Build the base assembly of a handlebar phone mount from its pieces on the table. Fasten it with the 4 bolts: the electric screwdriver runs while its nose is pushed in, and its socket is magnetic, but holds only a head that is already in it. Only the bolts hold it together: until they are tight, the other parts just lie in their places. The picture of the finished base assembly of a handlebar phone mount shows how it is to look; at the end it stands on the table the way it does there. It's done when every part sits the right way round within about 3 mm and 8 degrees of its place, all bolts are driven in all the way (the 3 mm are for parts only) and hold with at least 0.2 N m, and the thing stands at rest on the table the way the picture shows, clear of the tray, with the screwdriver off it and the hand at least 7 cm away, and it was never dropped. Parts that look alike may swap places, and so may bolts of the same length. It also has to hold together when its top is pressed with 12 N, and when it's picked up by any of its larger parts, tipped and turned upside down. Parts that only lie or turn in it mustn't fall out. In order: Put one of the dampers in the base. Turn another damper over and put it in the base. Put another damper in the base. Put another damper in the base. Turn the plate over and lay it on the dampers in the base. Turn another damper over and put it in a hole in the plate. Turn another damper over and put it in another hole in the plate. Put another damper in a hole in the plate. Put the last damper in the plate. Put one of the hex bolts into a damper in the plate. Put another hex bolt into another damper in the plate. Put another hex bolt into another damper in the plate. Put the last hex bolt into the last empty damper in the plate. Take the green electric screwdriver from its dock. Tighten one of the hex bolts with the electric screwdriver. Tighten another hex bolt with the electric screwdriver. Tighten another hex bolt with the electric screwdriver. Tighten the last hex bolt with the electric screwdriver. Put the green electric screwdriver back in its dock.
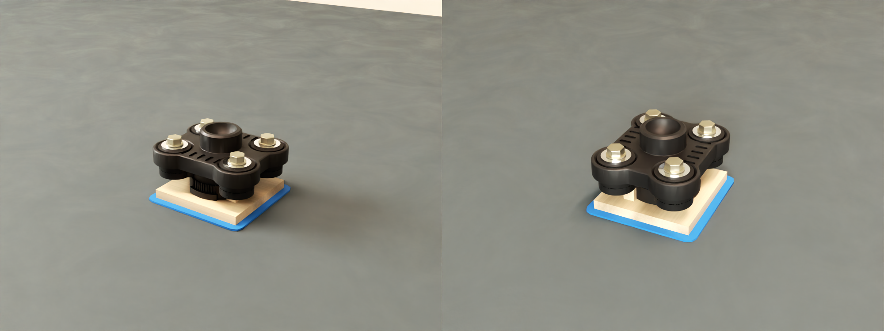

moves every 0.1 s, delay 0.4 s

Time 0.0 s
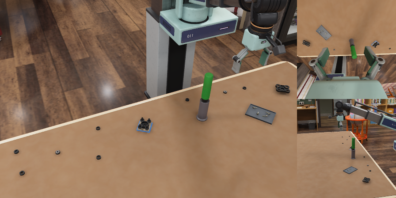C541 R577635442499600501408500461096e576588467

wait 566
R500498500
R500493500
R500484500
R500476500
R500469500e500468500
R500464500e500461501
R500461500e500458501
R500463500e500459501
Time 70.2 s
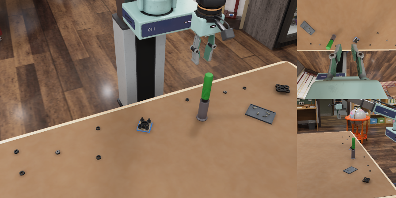C541 R534616428499600501409500458031e532569453

R533536540500495499500
R533535540500495500500
R534534540500495500500
R533535541500495500500
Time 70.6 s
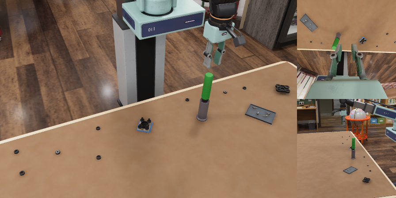C541 R547629442499600501412499453029e542581467

R534535541500495499500
R534536541501495499500
R535536540501496499500
R535536539500496499500
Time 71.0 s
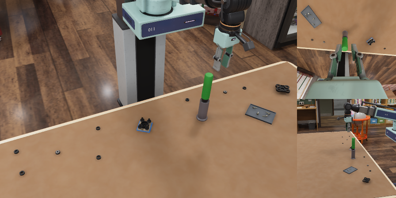C541 R560643458498600501415499447029e551592481

R534536539500495500500
R533536540500495500500
R533536540501495499500
R534536541501495499500
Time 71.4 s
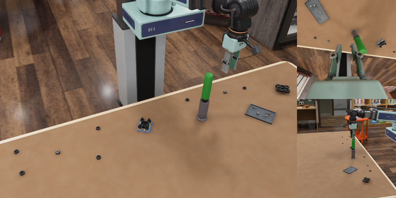C541 R572656472499600501418500442029e560603494

R535537541500495499500
R536537542500495500500
R536536542500495500500
R535535541501496499500
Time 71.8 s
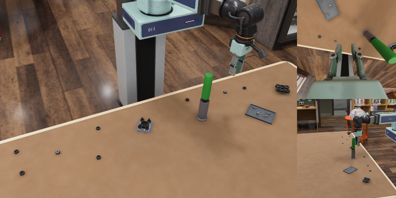C541 R584669486499600501422499437029e569613506

R534534541501496499500
R533534540501495499500
R530535538500495499500
R526536533500496499500
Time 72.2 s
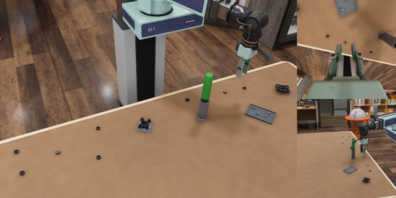C541 R597682501498600500426499433029e579624518

R518535524
R511534514501498500500
R505530506
R502525502
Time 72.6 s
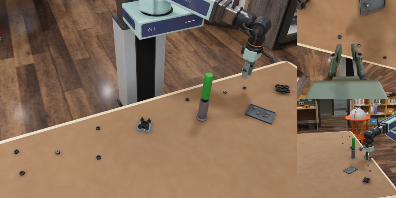C541 R609694514499600500430499429029e589634529

R500517500
R500509500
hold
hold
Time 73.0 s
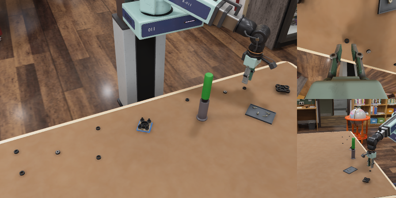C541 R613706519499600501432500427029e593644534

hold
hold
hold
hold
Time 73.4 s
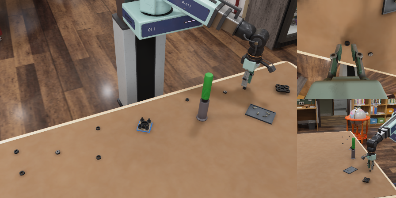C541 R613709519499600501432500427029e593647533

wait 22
R500501500
R499505499
R499509499
R499512499
R500513499
R499512499
R499509499
hold
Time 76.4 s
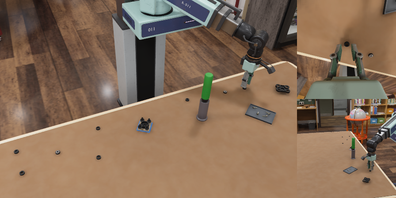C541 R612711519499600501432500427029e593649533

hold
hold
R500500500500500500483
hold
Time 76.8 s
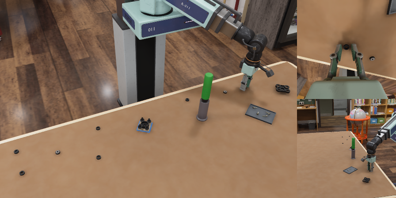C541 R612715519499600501432500427029e593652533

hold
hold
hold
hold
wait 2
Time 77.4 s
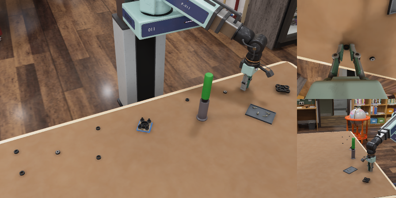C541 R612715519499600501432500427017e593652533

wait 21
R500495500
R500487500
R500472501
R501458501
R501446501
R501440501
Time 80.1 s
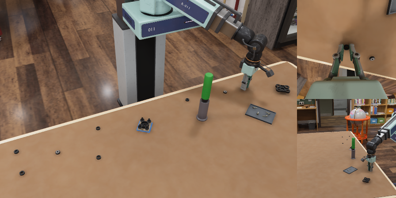C541 R612715519499600501432500427017e593652533

R500438501
R499438500
R496438498
R493438495
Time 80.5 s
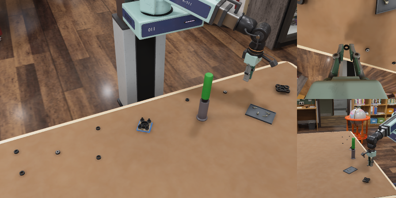C541 R612699519499600501432500427017e593641533

R488439491
R483441488
R476446483
R469452479
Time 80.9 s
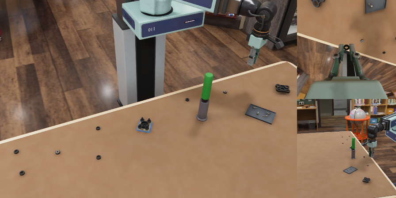C541 R612677519499600501431500427017e592623534

R464460474
R460467469
R457476464
R455483461
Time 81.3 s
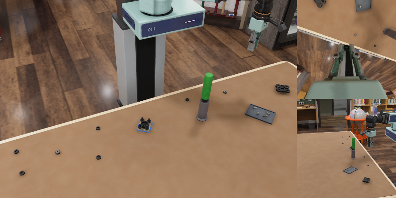C541 R605657514499600501431500427017e587607531

R452490459
R451495459
R448498459
R446500460
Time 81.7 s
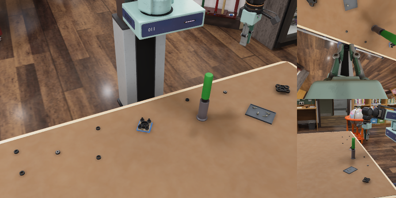C541 R591646503500600502431501427017e576597523

R444500463
R442500466
R440500469
R438500471
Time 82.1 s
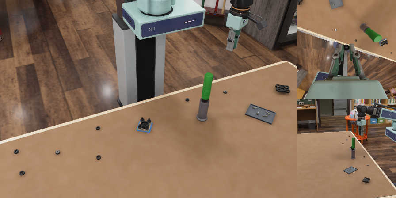C541 R574644489500600502431501427017e562595512

R437499475499500500500
R437500478
R438503481499500501500
R439507483
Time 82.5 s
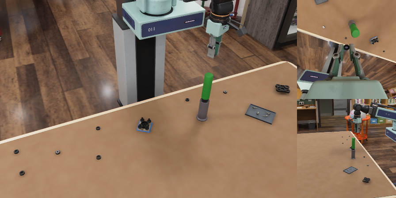C541 R554643477500600502431501427017e547595502

R441513486
R444518487
R450523488
R456526489
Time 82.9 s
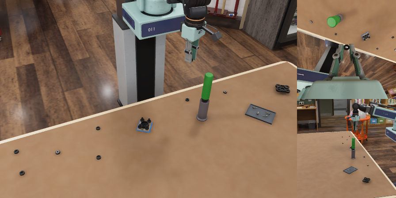C541 R532644470500600502431502427017e529595496

R465527490
R473527490
R480527491
R484527492
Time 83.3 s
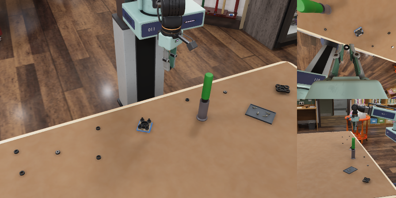C541 R513650466500600502431501427017e514599492

R486528494
R487529494
R489530495
R491531496
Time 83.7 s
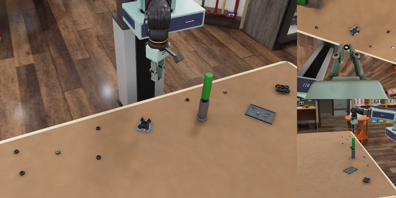C541 R504660462500600502431501427017e505607489

R493532497
R494532497
R496533498
R497533498
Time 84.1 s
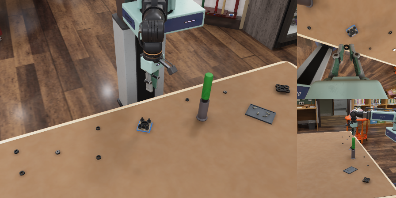C541 R499670461500600502431501427017e502615487

R499533499
R500533500
R500534500
R500534501
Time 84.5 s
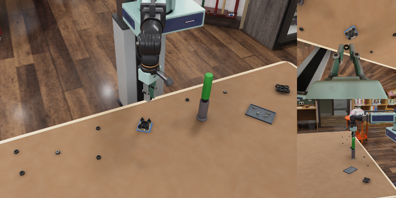C541 R497681460500600502432501427017e500624486

R500533501
R500531501
R500527500
R500522500
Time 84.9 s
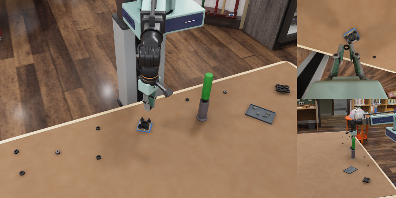C541 R497694460500600502432501427017e500634486

R500513499
R500506500
hold
hold
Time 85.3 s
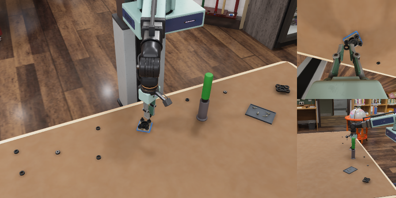C541 R497705460500600502432501427017e500643486

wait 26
R499502501
R499503501499500500500
R499505501
R500506501
R500506500
